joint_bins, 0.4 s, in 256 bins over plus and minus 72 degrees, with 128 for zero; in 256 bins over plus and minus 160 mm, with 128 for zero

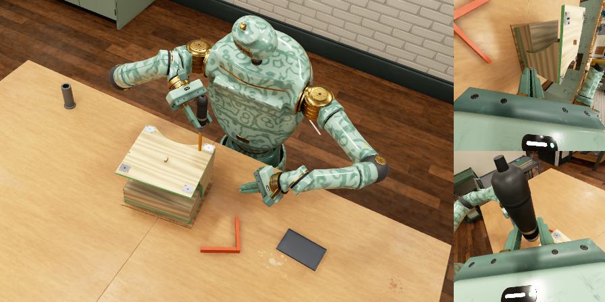R joints 108 33 -48 110 -113 81 -7, 524 -8 405, 37 81 -46, 91 -42 0, 31. L joints 96 62 -71 110 -79 72 6, 526 157 189, 8 -77 -63, -30 -62 72, 2. Torso joints 171. Camera 1436 442 1442, -61 -24 -75, -45 89 8

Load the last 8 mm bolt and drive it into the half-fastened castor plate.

128 128 128 128 128 128 128 51 118 118 139 133 135 108 76 0 129
